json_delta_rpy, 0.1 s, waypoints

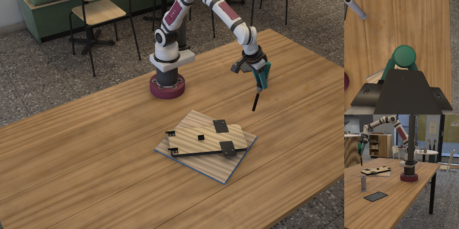R 444 141 243, 7 40 -91, 99 -16 0, 30. Camera 1183 -754 1045, -63 42 -65, 55 83 0

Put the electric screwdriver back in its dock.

{"arm": {"position": {"x": -8.6, "y": 28.2, "z": 4.7}, "rotation": {"roll": 1.3, "pitch": 0.7, "yaw": -3.2}, "grip": 0.00}}
